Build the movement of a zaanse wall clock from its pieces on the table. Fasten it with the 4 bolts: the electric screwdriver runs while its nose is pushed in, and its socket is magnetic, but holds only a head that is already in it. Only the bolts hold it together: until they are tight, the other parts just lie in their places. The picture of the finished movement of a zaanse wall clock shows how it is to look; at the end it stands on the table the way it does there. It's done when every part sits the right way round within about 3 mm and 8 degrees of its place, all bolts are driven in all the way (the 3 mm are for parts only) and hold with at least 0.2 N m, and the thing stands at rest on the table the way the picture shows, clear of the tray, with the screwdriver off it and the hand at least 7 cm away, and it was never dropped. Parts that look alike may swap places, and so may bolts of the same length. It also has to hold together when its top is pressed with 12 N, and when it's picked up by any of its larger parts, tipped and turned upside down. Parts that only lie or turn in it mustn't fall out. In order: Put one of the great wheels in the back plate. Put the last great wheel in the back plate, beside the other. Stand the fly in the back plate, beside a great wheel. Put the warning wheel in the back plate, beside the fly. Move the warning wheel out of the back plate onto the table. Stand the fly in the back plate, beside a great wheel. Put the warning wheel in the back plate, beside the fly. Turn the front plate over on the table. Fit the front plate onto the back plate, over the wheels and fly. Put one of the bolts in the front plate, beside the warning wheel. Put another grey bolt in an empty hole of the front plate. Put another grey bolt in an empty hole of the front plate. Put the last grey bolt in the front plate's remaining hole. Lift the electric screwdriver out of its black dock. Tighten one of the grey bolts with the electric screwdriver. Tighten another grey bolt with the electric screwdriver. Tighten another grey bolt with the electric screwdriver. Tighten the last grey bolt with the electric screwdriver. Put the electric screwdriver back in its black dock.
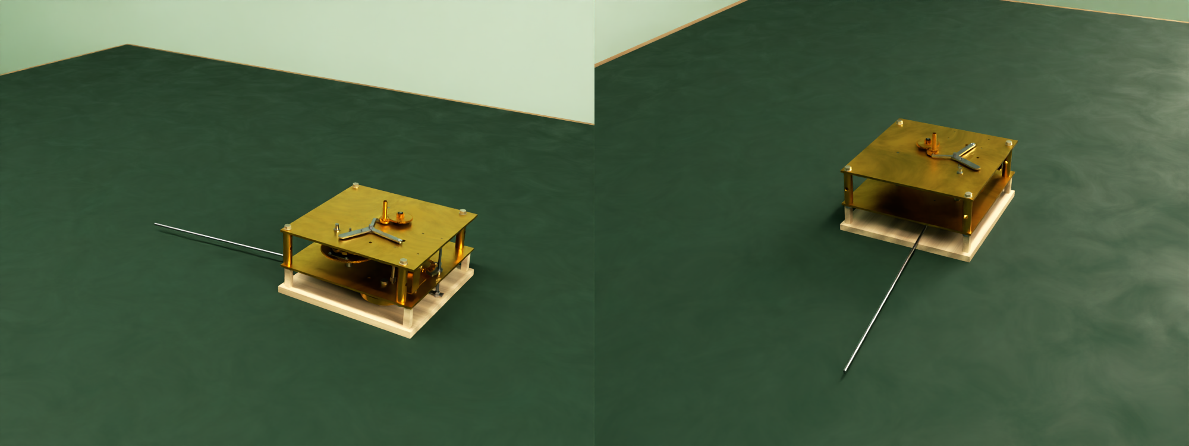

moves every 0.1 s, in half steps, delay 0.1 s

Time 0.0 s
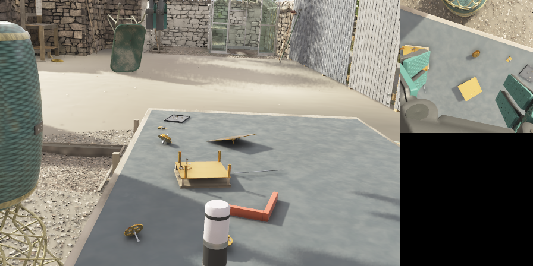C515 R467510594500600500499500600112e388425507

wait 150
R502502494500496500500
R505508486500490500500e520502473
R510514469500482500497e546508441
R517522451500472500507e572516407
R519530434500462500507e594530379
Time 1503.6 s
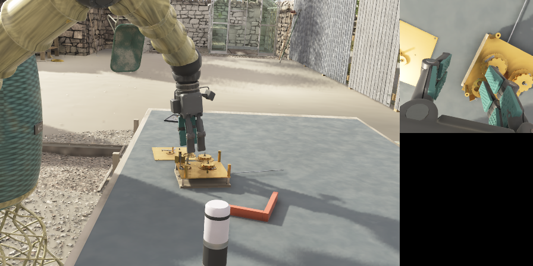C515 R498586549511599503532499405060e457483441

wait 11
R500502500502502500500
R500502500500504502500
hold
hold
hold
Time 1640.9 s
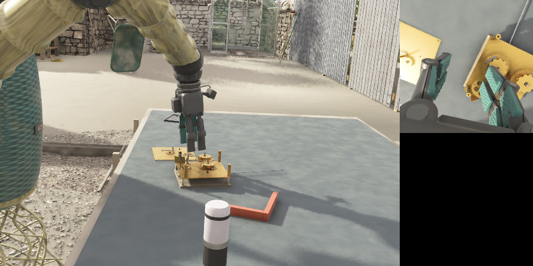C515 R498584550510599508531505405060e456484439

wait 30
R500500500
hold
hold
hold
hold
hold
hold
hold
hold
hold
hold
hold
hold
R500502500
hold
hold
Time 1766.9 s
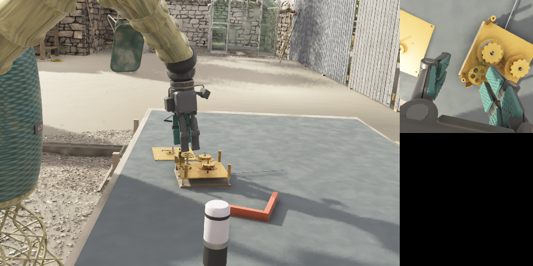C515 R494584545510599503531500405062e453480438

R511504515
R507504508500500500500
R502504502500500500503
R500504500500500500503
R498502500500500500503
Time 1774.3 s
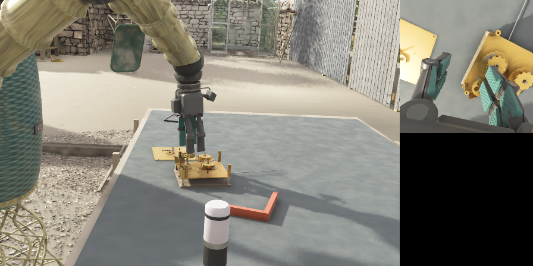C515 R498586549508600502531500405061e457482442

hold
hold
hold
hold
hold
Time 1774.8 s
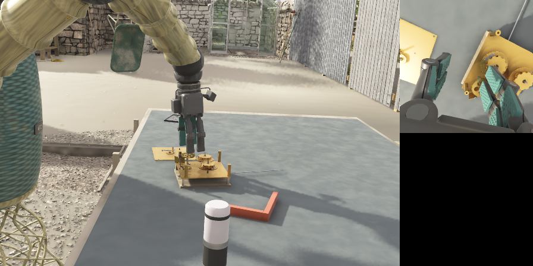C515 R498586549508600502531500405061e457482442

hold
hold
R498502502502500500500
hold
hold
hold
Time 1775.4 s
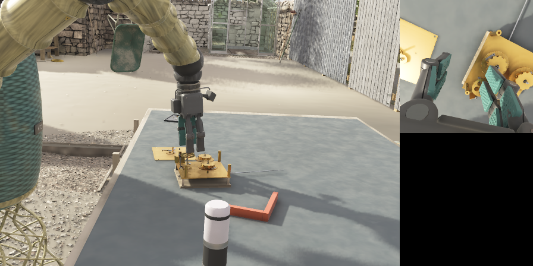C515 R497586549508600503531500405061e457482442

hold
hold
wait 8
R500502502500500500500
R500502502498502498500
hold
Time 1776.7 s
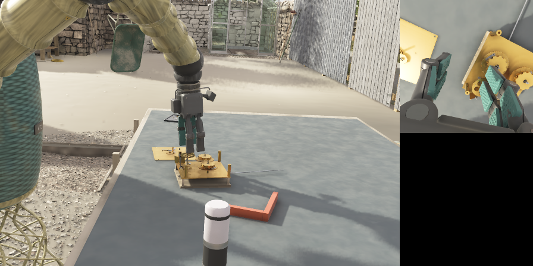C515 R497586549509600502531500405061e457481443

hold
hold
hold
hold
hold
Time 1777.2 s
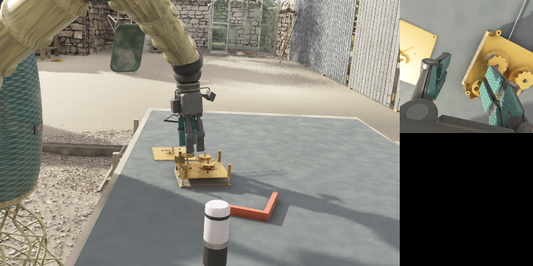C515 R497586549509600502531499405061e457481443

hold
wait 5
R500502500500500500500
R500502500498500500500
hold
hold
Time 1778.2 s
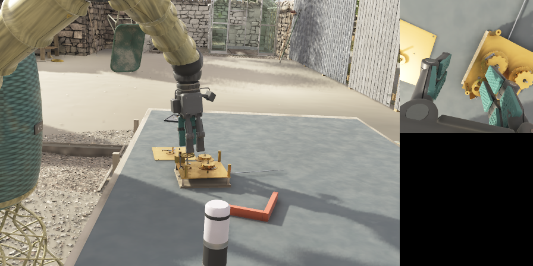C515 R497586549509600501531498405061e457481444

hold
hold
hold
hold
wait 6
R500498500
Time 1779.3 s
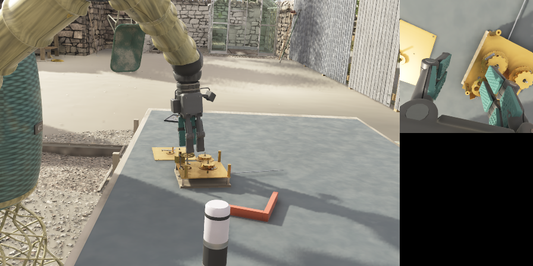C515 R497586549509600501531498405061e457481444

R500494500
R500492502
hold
hold
hold
hold
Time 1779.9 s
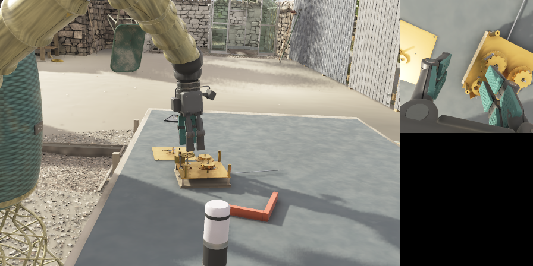C515 R498585549509600501531498405061e457480444

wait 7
R498498498
R498498496
R493496490500500498503
R487496483502500498500
R478496474502500498505
R471498466502500496500
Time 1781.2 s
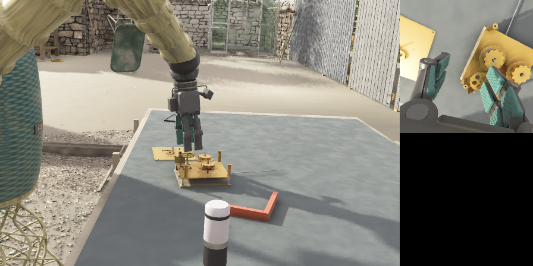C515 R495584546510599502531498405068e455480441

R467498460504498494504e468500450
R465498458504498496500
R469500460504500496504
R474500468502500496500
R478500476
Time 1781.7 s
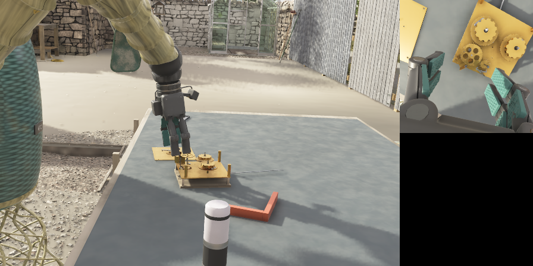C515 R486584534516599505531500405079e445479426

R485500483500500498500
R491500491
R496500496
R498500500500500500504
hold
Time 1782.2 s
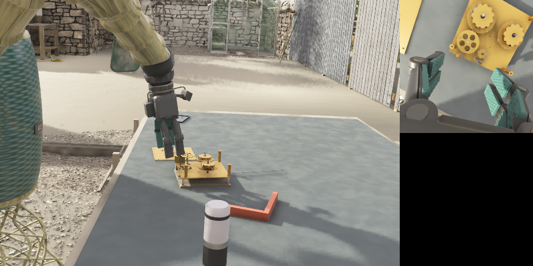C515 R484584532517598505531500405079e442479424

hold
hold
R500500500500500500497
hold
hold
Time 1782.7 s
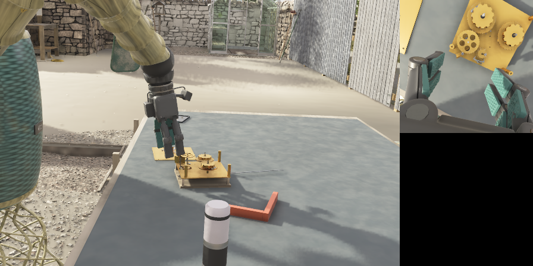C515 R484584532517598505531500405080e442479423

hold
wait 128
R500492502500502500500e500504496
R500484504500506502503
R499480510502516502503
R497480520504526504493
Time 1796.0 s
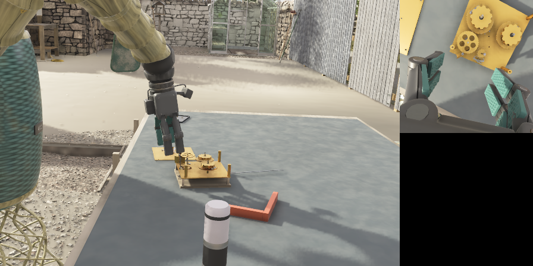C515 R484582532516599505528501404083e442479423

R498484530504538506500
R498490534506550506497
R497496540507556508500e511474547
R495498542507560508495
R497500542507560508500e512474555
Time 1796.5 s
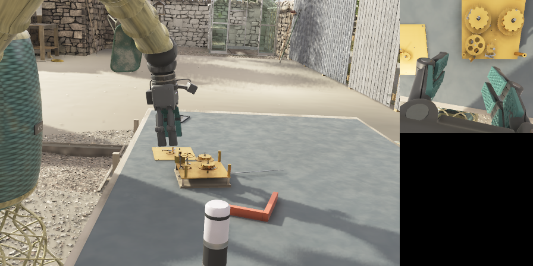C515 R483579542512599504478507403062e444470436

R495500542504560506496
R497500542504560506500e508474558
R497500542504560506496
R497500540504560506500
R497498542504560506495
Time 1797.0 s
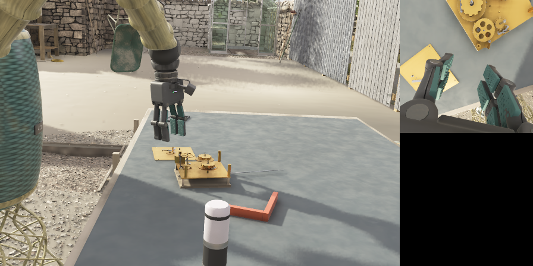C515 R482579553509600502432507427054e446464450

R495498542504560506500e500476558
R497500540502560506496
R497500540502560506500
R495500542502560506495
R497500542500558504500e493480565
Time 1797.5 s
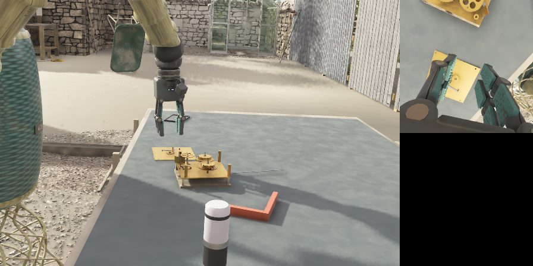C515 R481579564504600501403504478039e445456467

R499504540500558504500
R499514536500552504497
R496524530500542504496
R497536520500528502500
R499542510500516500500
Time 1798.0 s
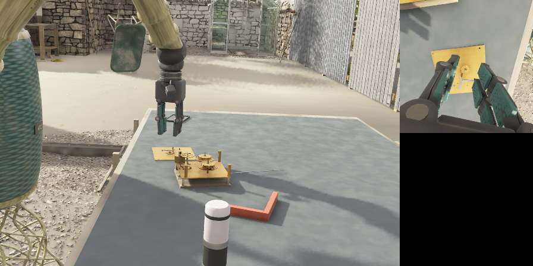C515 R480584575500600500404500527034e443452488

R498538504500508500500
R498528502
R500514500
hold
hold
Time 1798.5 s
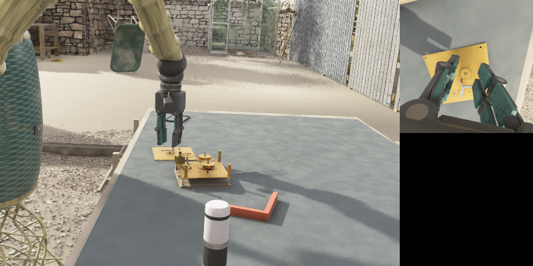C515 R480591575500600500405500530034e445453492

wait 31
R498502500500500500503
R498508500500500500503
R498516500500500502503
R498524502502500502495e516516501
R498528502502500502494
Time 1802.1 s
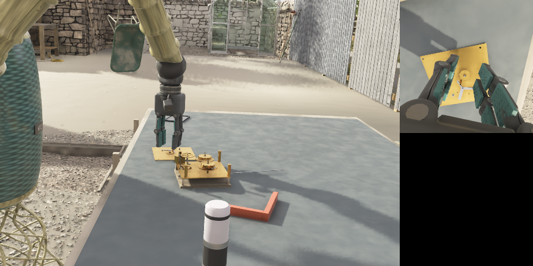C515 R480593575499600500405499530037e446454493

R496528500
R496524500
R498516500
R500508500
R500504500
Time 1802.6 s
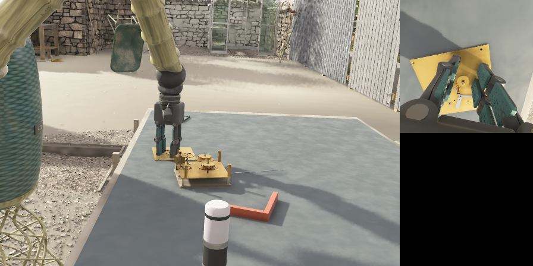C515 R479599575499600501405499530031e449457495

hold
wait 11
R500502500
hold
R500502500
R500502500
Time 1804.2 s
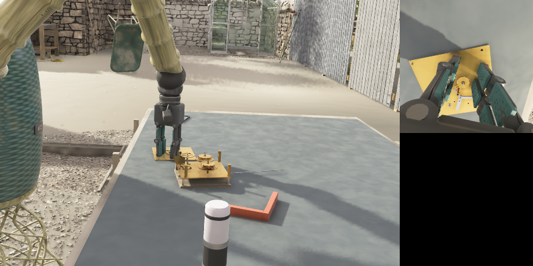C515 R479600575499600501405499530031e449457495

R500504500
hold
R500500500
hold
hold
hold
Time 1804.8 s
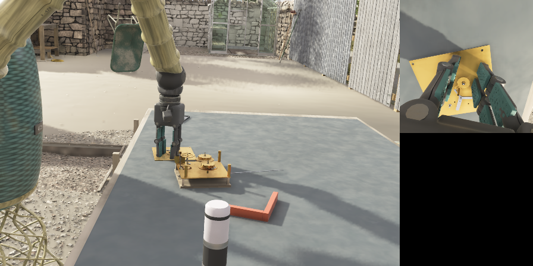C515 R479600575499600501405499530031e449457495

hold
hold
hold
hold
hold
hold
hold
hold
hold
hold
R500502500
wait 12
R500502500500500500479
hold
hold
hold
R500500500
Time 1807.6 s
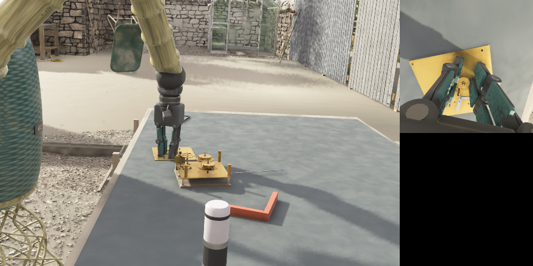C515 R479600575499600501405499530021e449457495

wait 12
R500498500
R500494500
R500482500
R498470502
R498462502
R500460500
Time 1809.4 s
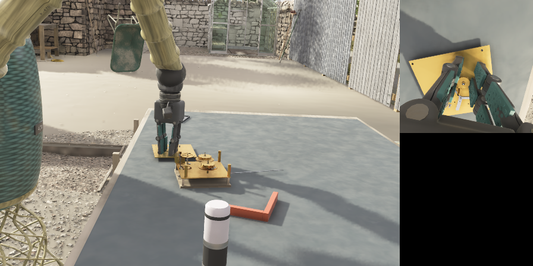C515 R479596575499600501405499530021e447455493

R500464500
R500474500
R500486500
hold
hold
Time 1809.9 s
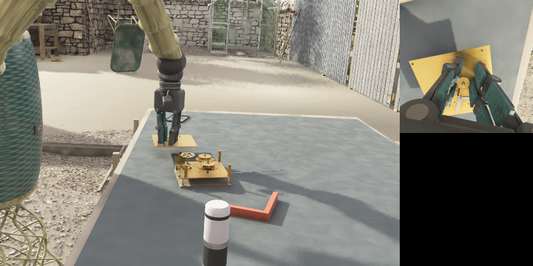C515 R479589575499600501405499530021e445453491

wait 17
R502496498
R504488494
R505478488
R510466475
R515458463e488494447
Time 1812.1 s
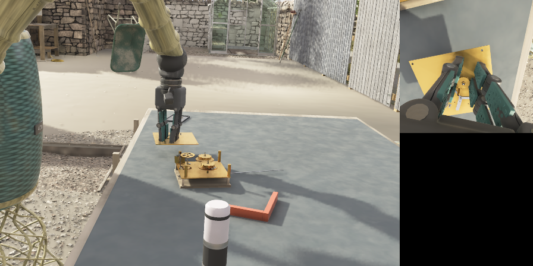C515 R480586573499600501405499530021e444452488

R522460450
R528468438
R531480430
R533490427
R535494425498500498500e492510440
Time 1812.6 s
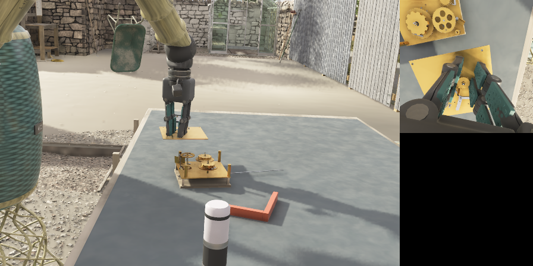C515 R489578555499600501405499530021e440452468

R535496423
R534498421
R533500425
R529504432
R526506442e497512460
